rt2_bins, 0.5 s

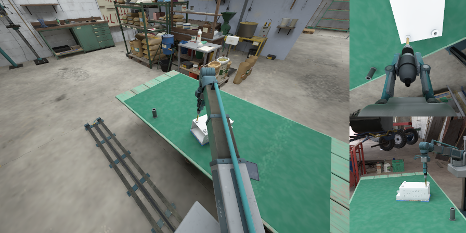R 569 517 288, -1 0 -100, -47 -88 1, 29. Base. Head 44 46. Camera 13 226 811, 50 48 -72, 69 -72 0

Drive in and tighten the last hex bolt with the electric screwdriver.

0 128 128 128 128 128 128 255 128 128 128 128 128
